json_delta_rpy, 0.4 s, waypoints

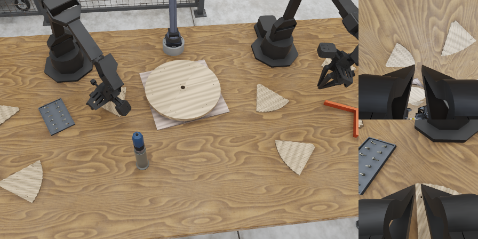R 291 -339 806, -39 -51 -77, -79 61 -1, 9. L 426 472 950, 1 -38 -92, 96 -24 11, 10. Camera 1031 -111 1744, -54 8 -84, 11 99 2

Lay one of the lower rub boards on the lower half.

{"right": {"position": {"x": -1.3, "y": -2.2, "z": -4.6}, "rotation": {"roll": -0.2, "pitch": 0.4, "yaw": 0.3}}, "left": {"position": {"x": -15.8, "y": 89.7, "z": -29.0}, "rotation": {"roll": -6.2, "pitch": 0.5, "yaw": 25.4}}}
